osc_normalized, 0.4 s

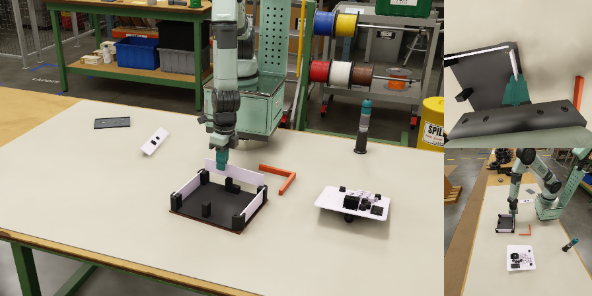R 374 46 87, -1 -5 -100, -99 14 0, 2. Camera 1645 509 829, -84 -31 -45, -34 94 0

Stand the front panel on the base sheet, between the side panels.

[-0.001, 0.004, -0.023, 0.011, -0.002, -0.004, 1.00]
